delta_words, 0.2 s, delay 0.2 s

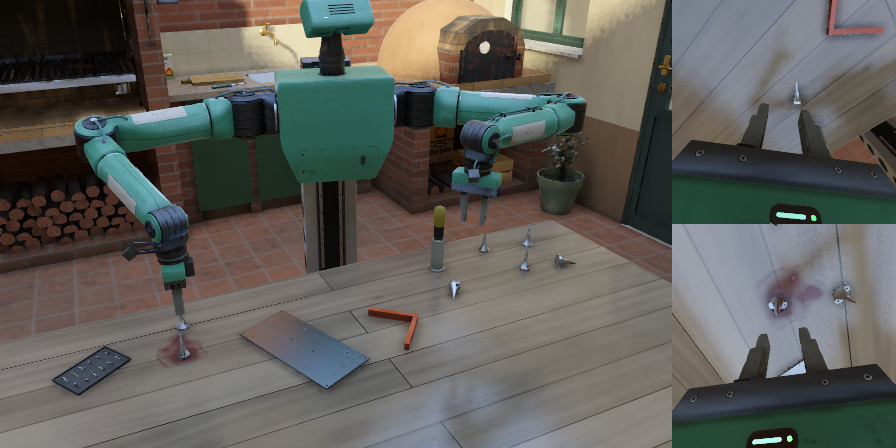R -382 737 1171, 0 100 1, -27 -1 96, 36. L 330 605 1340, -1 100 0, -87 -1 49, 37. Base. Camera 1637, -1 42 91, 100 2 0

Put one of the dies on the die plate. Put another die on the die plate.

R left 3 down 69 near 9 cw 7 L right 58 down 43 away 61 cw 9 B500500500
